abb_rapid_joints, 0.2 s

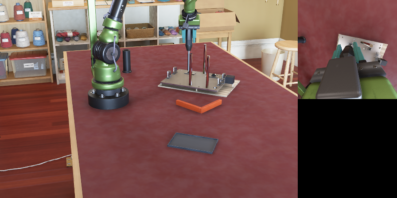R joints -26 19 -7 97 -138 -61 130, 418 225 190, 13 36 -92, 95 -31 1, 37. Camera -162 -1522 617, 20 91 -37, 98 -22 -1
MoveAbsJ [-25.9,18.6,-6.9,97.2,-138.2,-60.8,130.3], vmax, fine, tool0;
g_MoveTo 36.7;

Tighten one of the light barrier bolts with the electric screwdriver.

MoveAbsJ [-25.9,18.7,-6.9,97.2,-138.2,-60.7,130.3], vmax, fine, tool0;
g_MoveTo 20.4;
